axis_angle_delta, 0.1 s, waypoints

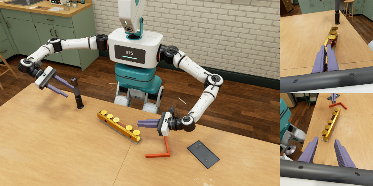R 459 -251 216, -15 82 -56, 97 0 -26, 50. L 466 191 124, 2 -93 -35, -100 -3 2, 6. Base. Camera 1102 401 895, -73 -25 -64, -34 94 2

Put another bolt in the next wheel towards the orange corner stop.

right position: 0.0 0.0 0.0; rotation: -0.24 0.45 -0.86 0.5
left position: 0.1 -3.8 -0.8; rotation: -1.00 -0.06 0.00 3.7; gripper: 0.0
base: 0.0 0.0 0.0
